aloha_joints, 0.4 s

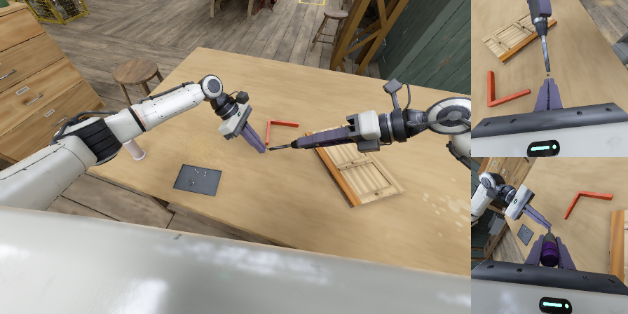R joints 38 59 -40 110 -81 63 18, 463 -148 156, 19 72 -67, 33 -69 -65, 29. L joints 60 20 -69 68 101 -70 110, 498 -31 62, -18 -66 -73, -97 26 0, 2. Torso joints 343. Base. Camera 140 10 539, 54 8 -84, 14 -99 0
[1.055, 0.357, -1.197, 1.193, 1.763, -1.221, 1.923, 0.01, 0.665, 1.024, -0.690, 1.915, -1.417, 1.096, 0.308, 0.23, 0.343, 0.000, 0.000, 0.000]

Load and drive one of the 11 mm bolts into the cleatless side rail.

[1.053, 0.358, -1.196, 1.199, 1.764, -1.221, 1.926, 0.00, 0.665, 1.025, -0.690, 1.916, -1.417, 1.095, 0.310, 0.00, 0.343, 0.000, 0.000, 0.000]
